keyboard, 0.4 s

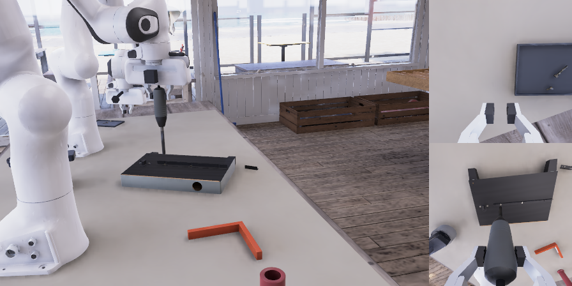R -172 223 1166, 1 100 3, 94 0 -34, 38. L -435 426 1851, -2 99 -10, -95 1 31, 17. Camera 486, -1 31 95, 100 4 0

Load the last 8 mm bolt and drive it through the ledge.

R> x38 L> a71 f6 w20 i5 e1 l1 z3
